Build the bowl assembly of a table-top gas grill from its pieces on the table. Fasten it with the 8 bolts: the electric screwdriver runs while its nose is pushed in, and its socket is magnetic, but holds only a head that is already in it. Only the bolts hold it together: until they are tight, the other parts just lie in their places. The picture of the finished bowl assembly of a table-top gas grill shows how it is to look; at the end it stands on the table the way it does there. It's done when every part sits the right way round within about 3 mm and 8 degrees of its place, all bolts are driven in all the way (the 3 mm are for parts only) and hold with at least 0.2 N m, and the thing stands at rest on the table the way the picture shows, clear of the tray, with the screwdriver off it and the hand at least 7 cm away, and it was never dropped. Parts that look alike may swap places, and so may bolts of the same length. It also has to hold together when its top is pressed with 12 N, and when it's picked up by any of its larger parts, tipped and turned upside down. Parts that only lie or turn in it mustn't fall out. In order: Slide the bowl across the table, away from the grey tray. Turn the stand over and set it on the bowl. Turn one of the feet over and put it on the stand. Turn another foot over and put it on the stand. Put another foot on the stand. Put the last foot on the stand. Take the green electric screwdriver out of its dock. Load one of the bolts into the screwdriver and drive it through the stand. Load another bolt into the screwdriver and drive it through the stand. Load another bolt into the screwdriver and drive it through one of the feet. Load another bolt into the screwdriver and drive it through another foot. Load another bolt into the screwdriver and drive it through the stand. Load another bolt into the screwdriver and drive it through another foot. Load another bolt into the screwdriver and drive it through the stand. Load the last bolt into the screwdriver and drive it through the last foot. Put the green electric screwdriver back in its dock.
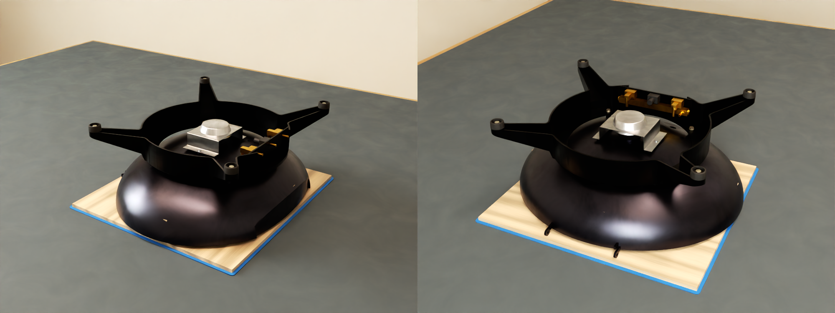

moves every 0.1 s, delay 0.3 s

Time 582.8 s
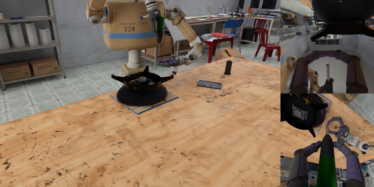C526 R524560555526595484548501588027t500478646i500522646e450486568 L524602555410500456544501410000t500507629i500494630e604590639

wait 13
Re502498502 Li500509494
R500503501
R501509502
R501513502
R502514502
R501512501
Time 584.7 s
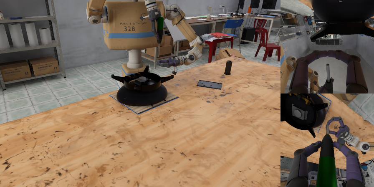C526 R524561555526595484548501588027t500478646i500522646e450485568 L524602555410500456544501410000t500507629i500494630e604590639

R500509502
R498506502
R498504501 L498498501
R498503500
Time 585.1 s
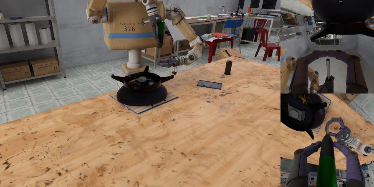C526 R526568555526595484548501588027t500478646i500522646e452489566 L524602555410500456544501410000t500507629i500494630e604590639

R498503501 L499498500
R498502501
R498502501
hold
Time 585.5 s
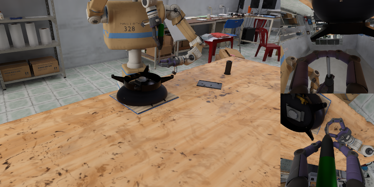C526 R526570555526595484548501588027t500478646i500522646e453490565 L524602555410500456544501410000t500507629i500494630e604590639

R498500501
hold
hold
hold
hold
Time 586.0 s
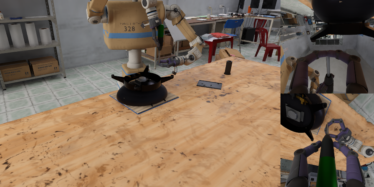C526 R525571555526595484548501588027t500478645i500522646e453491565 L524602554410500456544501410000t500507630i500494630e604590639

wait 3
R499499501 Li500509495
R499498501500499500500
R498498500500493500500
R497498500500486500500
R497499499501481500500
R497499499501480500500
R498499499500480500500e495501496
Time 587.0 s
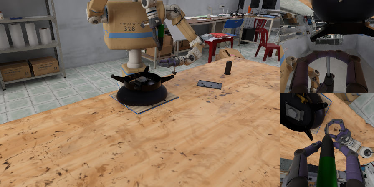C526 R525571555527595486542502591027t500479645i500522646e453491565 L524602554410500456544501410000t500507630i500494630e604590639

R498499499500480500500 Lt500493495i500510494
R499498499500480500500
R499499499501480500500
R500499500501480500500
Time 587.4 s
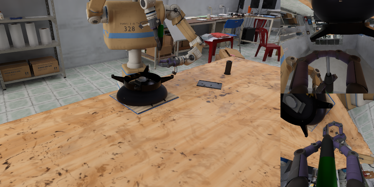C526 R525571555529595494519501598027t500479645i500522646e449491562 L524602554410500456544501410000t500507630i500494630e604590639

R499499501500480500500
R499498502500479499500
R499497501500480499500 Lt500494497i500509495
R498498500501480500500
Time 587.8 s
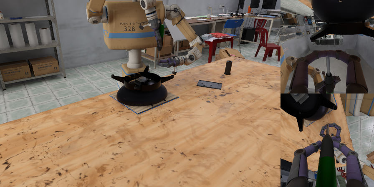C526 R525571554529596504487500599027t500478645i500522646e449492561 L524602554410500456544501410000t500506629i500496629e604590639

R498498499500480500500
R499497499500480500500 Li500510494
R500497498500481499500
R500498500500487499500
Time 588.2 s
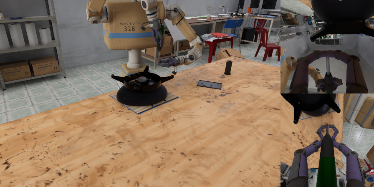C526 R525571555527595512462499593027t500478645i500522646e450493561 L524602554410500456544501410000t500505629i500496629e604590639

R499500501500494500500 Lt500494496
hold
R498498501500500500500
R498498501
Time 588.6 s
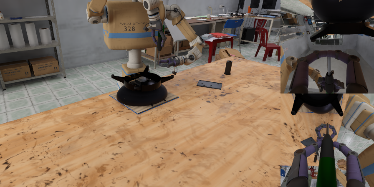C526 R525571554524595519440499580027t500478645i500522646e453493562 L524602554410500456544501410000t500505629i500496630e604590639

hold
hold
hold
R498497501
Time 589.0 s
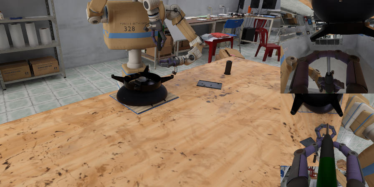C526 R525571554523595519439499579027t500478645i500522646e453493562 L524602554410500456544501410000t500505629i500496630e604590639

R498495501
R499491501
R499488501
R499487501
R499487501
R499490501
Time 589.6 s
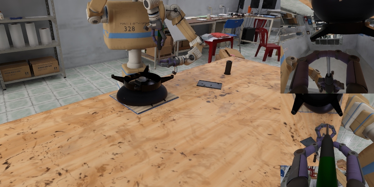C526 R525570554523595519439499580027t500478645i500522646e453493563 L524602554410500456544501410000t500505629i500496630e604590639

R498494501
R498497501
Rt500527488
hold
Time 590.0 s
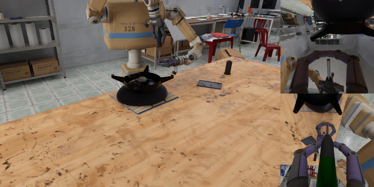C526 R526566554523595519439499580027t500478645i500522646e453491564 L524602554410500456544501410000t500505629i500496630e604590639

hold
hold
hold
hold
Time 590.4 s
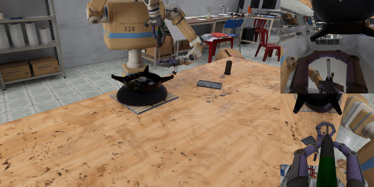C526 R525566554523595519439499580027t500478645i500522646e453491564 L524602554410500456544501410000t500505629i500496630e604590639

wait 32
R498496501 L500499502t500490493i500516489
R497492501500501500500 L503499503t500486490i500521484
R494487499500503500500 L508497505501500498500i500522483
R489483497500506500500 L511494507502500496500t500486490
R482481495500510499500 L511490508504500491500t500488492i500518487
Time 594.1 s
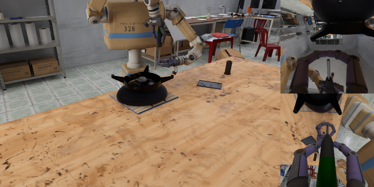C526 R525565554523595519439499580027t500478645i500522646e453491564 L524602555410500456544501410000t500505629i500496630e604590639

R476481493500515499500e473487498 L507487506507500486500t500486490i500521484
R470483490500518500500 L502484503510501480500t500488491i500519485
R468485490500519500500 L497485501512501476500t500495495i500510492
R468487489500519500500 L495489499514501473500t500504500i500498499
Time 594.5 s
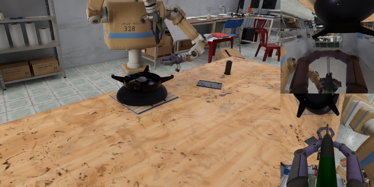C526 R521560553526595516448499586027t500478645i500522646e448488564 L529600557411510456545501410000t500505629i500496630e608586642

R468489489500519500500 L494493498514500471500t500507501i500493501
R469492489500519500500 L494499498514500471500
R470493490500519500500 L493503498514501471500
R470494490500519500500 L492508498515501471500e475451433
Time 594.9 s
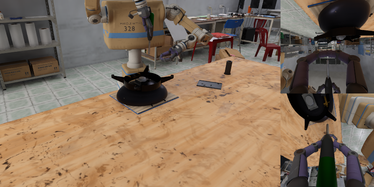C526 R509554548529595509473500596027t500478645i500522646e434483563 L528596557420546461544502410000t500507629i500495629e614576632

R469495490500519500500 L491513498515501471500e468443437
R469496491500519500500i500461478 L493518498514500472500e461444446
R469497491500520500500 L494519498512500475500e457454456
R471499491500519500500e479500504 L496517499509500480500e461467469
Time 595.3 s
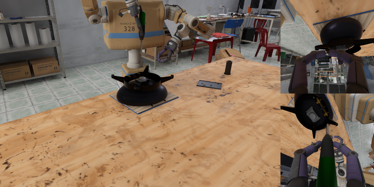C526 R498553544531595501497500600027t500478645i500522646e422483563 L526599556441575472544501410006t500512630i500489631e607561607

R471500490500519500500 L498513500506500486500
R472500490500519500500 L499506501503500492500e482488490
R472503490500520501500 L500504502
R471504491499520501500
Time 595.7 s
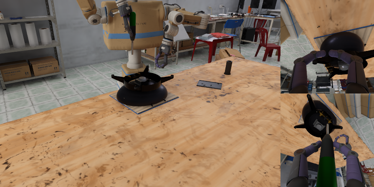C526 R484553538531595492527500596027t500478645i500522646e411483564 L525608555472595487544501410006t500512630i500489631e592543589

R471505491499519500500
R470507490500519500500
R471509490500519500500
R473510491500519500500e488505500
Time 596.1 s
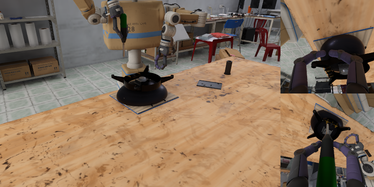C526 R472555534527595483553500585027t500478645i500522646e402484566 L525610555477597489544500410006t500512630i500489631e587540587

R477510493500516501500
R482508495499513501500
R487507497499509500500
R493503499500505500500
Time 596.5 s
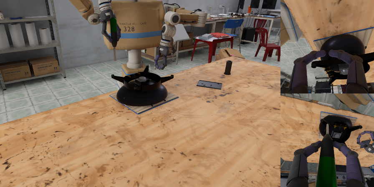C526 R461559529522595477573499568027t500478645i500522646e395487566 L525610555477597489544500410006t500512630i500489631e587540587

hold
hold
hold
hold
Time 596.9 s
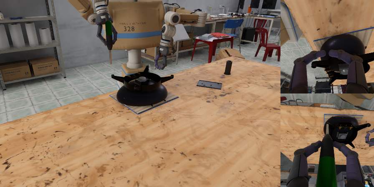C526 R456563527519595475580500559027t500478645i500522646e392489566 L525610555477597489544500410006t500512630i500489631e587540587

hold
hold
hold
hold
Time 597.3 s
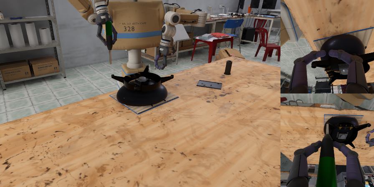C526 R456563527519595475580500559027t500478645i500522646e392489566 L525610555477597489544500410006t500512630i500489631e587540587

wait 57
L500495502500499500500
L501489502501497500500e499490499
L500478503501492500500e499477499
L500467504502488500500e498464500
Re502499500 L499458505503483500500e496454503
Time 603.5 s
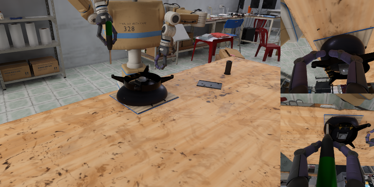C526 R456563527519595475580500560027t500478645i500522646e392489566 L525610555477597489545500411006t500512630i500489631e587539587

L499456504503479500500e494449506
L500458506504475500500e492452509
R501495501 L500457506504472500500e490453511
L500465507505471500500e488458511
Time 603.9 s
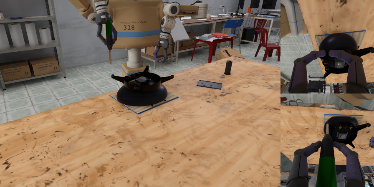C526 R456562527519595474580500560027t500478645i500522646e392488566 L524597556479597487559502419006t500512630i500489631e587525587

L500473507505471500500e486463512
L501480506505471500500e486469511
L501488507505471500500e488480507
L501495506505471500500e488486504
